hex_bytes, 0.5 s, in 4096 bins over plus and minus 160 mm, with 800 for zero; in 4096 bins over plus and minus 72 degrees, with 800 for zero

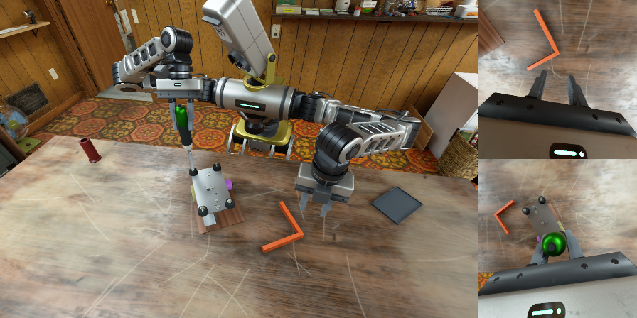R -155 345 509, 0 90 -43, -100 0 0, 31. L 182 463 319, 0 100 0, 94 0 -34, 39. Base. Camera 635, 0 68 73, 100 1 0

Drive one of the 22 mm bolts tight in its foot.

7E97FB81F800800800FED800800800800800800A54800800800
